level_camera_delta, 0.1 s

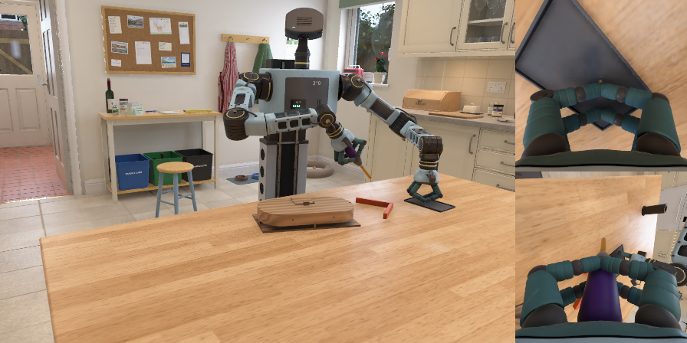R 369 313 1450, 61 74 29, 72 -67 19, 0, tips 19 -7 105, 19 6 103, -19 13 107, -19 -13 108. L 630 471 1421, 0 100 -3, -99 0 16, 0, tips 19 5 108, 19 -5 108, -19 -6 108, -19 6 108. Base. Camera 1228, 1 25 97, 100 -2 0

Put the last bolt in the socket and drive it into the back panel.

R500499500t500504496i500492494m500485487r500516487 L500492500t500496497i500506496m500507495r500493495 B500500500
